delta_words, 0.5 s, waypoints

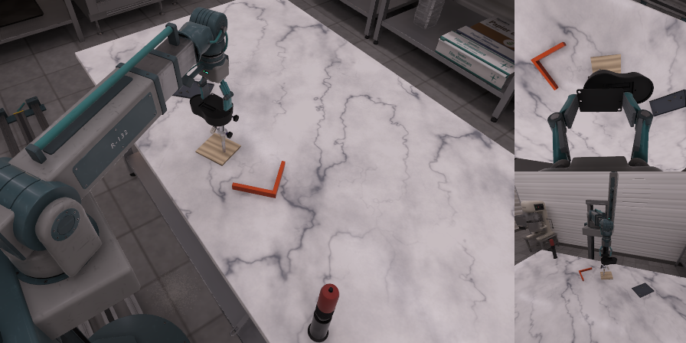R -116 751 902, 0 100 0, -80 1 60, 69. Base. Camera 972, 0 76 65, 100 0 0

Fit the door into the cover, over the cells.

R left 27 down 24 away 26 ccw 3 tipleft 1 close 5 B500501500
